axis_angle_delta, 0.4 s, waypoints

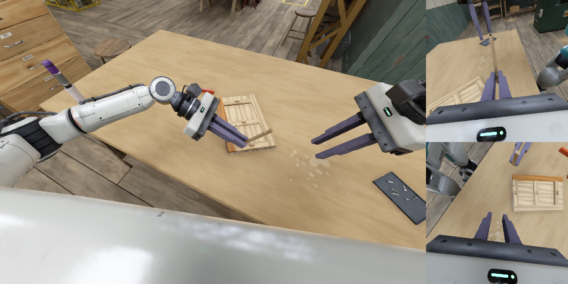R 387 -243 185, 6 33 -94, 99 11 10, 31. L 403 -41 149, -15 -86 -49, -98 21 -6, 9. Base. Camera 140 10 533, 54 8 -84, 14 -99 0

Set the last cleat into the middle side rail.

right position: 0.6 1.1 2.2; rotation: 0.32 0.34 -0.88 32.4; gripper: 2.5
left position: 2.0 -5.7 5.0; rotation: -0.96 0.26 0.03 30.0; gripper: 0.0
base: 0.0 0.0 0.0
